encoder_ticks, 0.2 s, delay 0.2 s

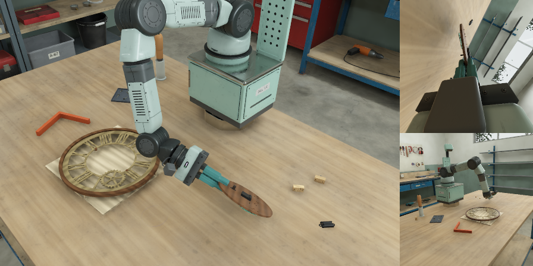R joints 1 71 20 102 69 57 71, 360 282 98, -31 90 -31, -60 7 80, 8. Camera 889 698 791, -57 -54 -62, -70 71 2
2063,2854,2271,3213,2830,2697,2855,8

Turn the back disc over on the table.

2047,2880,2246,3191,2846,2720,3028,0
